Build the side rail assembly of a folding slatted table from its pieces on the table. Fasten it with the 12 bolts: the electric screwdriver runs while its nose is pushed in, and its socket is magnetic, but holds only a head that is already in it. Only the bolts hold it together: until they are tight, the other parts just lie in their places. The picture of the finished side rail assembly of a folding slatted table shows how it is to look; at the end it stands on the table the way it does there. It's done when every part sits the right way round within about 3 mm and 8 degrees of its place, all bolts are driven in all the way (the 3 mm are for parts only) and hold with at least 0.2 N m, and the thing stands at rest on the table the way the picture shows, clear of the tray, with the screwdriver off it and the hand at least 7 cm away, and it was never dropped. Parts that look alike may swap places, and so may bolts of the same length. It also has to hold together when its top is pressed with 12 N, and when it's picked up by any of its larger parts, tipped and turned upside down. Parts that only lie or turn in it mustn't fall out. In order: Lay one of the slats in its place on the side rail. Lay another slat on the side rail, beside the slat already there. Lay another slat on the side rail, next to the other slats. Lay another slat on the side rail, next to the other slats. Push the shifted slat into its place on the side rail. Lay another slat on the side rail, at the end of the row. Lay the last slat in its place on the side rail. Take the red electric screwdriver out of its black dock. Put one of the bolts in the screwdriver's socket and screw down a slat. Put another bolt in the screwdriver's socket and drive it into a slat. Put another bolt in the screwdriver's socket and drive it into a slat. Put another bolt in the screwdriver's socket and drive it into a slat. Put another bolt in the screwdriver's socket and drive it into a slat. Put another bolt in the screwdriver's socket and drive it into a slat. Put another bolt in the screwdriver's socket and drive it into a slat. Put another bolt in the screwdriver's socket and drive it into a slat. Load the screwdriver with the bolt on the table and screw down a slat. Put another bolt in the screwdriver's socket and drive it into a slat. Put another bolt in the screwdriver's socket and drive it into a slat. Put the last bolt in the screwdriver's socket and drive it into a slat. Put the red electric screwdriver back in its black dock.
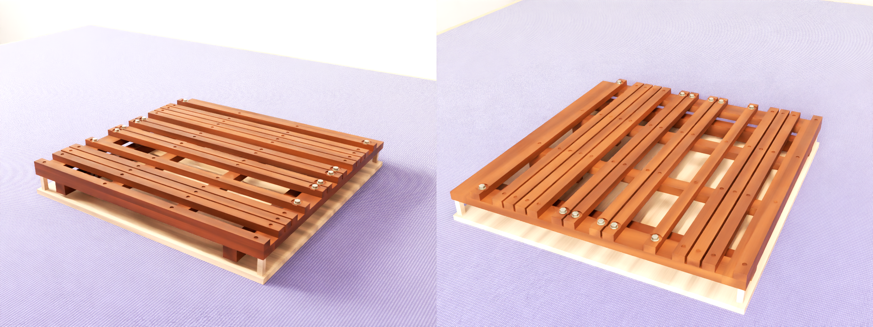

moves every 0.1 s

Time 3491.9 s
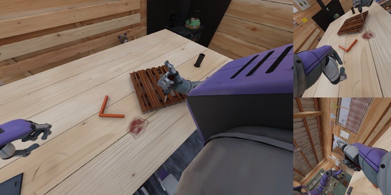C554 R515566310436470429435473571000t567594580i521533570m505534570r489533566e609548292 L416587266499600499461499408004t518467606i518439607m506456574r490460566e395543172 E462555

hold
R500503501
hold
R501503500
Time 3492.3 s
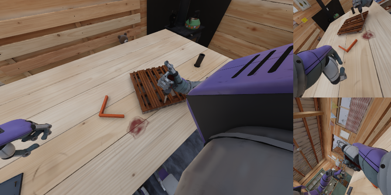C554 R515566310436470429435473571000t567594579i521533570m505534570r489533566e609548292 L416587266499600499461499408004t518467606i518439607m506456574r490460566e395543172 E462555

hold
R501503500
hold
hold
